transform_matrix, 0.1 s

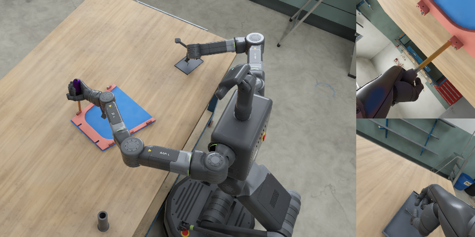R 466 -508 32, 24 -4 -97, -5 -100 3, 0, tips 17 36 107, 19 58 108, 6 43 74, -10 40 66, -21 39 60. L 821 126 159, 81 58 -9, -57 81 17, 0, tips 35 -62 104, 20 -35 71, 6 -34 71, -9 -30 67, -21 -29 65. Base. Camera 2 1030 1631, 17 -57 -80, -89 -43 12
right matrix: 0.971 -0.050 0.236 0.466 -0.041 -0.998 -0.043 -0.508 0.237 0.032 -0.971 0.032; gripper: 0.000; thumb: 0.017 0.036 0.107; index: 0.019 0.058 0.108; middle: 0.006 0.043 0.074; ring: -0.010 0.040 0.066; little: -0.021 0.039 0.060
left matrix: -0.170 -0.566 0.807 0.821 0.082 0.808 0.584 0.126 -0.982 0.165 -0.091 0.159; gripper: 0.000; thumb: 0.035 -0.062 0.104; index: 0.020 -0.035 0.071; middle: 0.006 -0.034 0.071; ring: -0.009 -0.030 0.067; little: -0.021 -0.029 0.065
base: 0.000 0.000 0.000

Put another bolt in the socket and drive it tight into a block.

right matrix: 0.970 -0.049 0.237 0.465 -0.040 -0.998 -0.042 -0.508 0.238 0.031 -0.971 0.032; thumb: 0.017 0.036 0.106; index: 0.018 0.059 0.108
left matrix: -0.178 -0.563 0.807 0.820 0.080 0.809 0.582 0.126 -0.981 0.168 -0.099 0.163; thumb: 0.034 -0.064 0.103; index: 0.021 -0.044 0.057; middle: 0.005 -0.042 0.056; ring: -0.010 -0.041 0.052; little: -0.022 -0.039 0.048
